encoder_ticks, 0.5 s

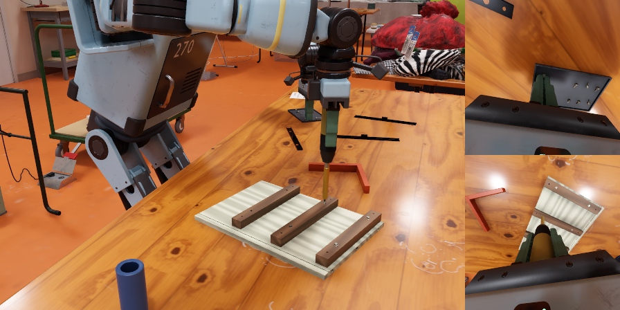R joints 121 43 -104 89 -85 80 25, 554 -266 174, 1 0 -100, 35 -94 0, 32. L joints 77 76 -85 123 -115 70 -94, 346 366 15, 0 0 -100, -58 82 0, 2. Torso joints 431. Base. Camera 730 -1104 471, -39 84 -37, 91 41 -2
3424,2542,860,3066,1084,2959,2327,32,2924,2915,1085,3444,741,2840,978,2,431,0,0,2048

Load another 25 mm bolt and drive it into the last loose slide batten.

3419,2541,859,3064,1080,2954,2326,0,2923,2915,1084,3443,740,2839,977,0,431,0,0,2048
